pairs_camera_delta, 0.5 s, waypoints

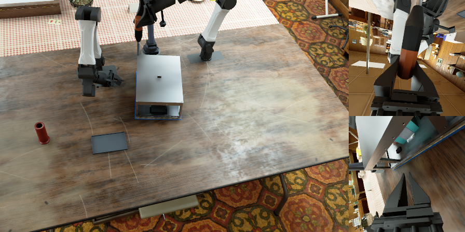R -248 -162 1699, 56 9 82, -13 99 -2, 11. L -169 -418 1603, -89 45 -2, 39 74 -55, 34. Camera 2071, 9 -62 -78

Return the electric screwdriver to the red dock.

R: position x=+0 y=+0 z=+0 rotation rx=-0.1 ry=+0.1 rz=+0.1 | L: position x=+2 y=-12 z=-14 rotation rx=-0.3 ry=-0.5 rz=+0.2 grip=-11
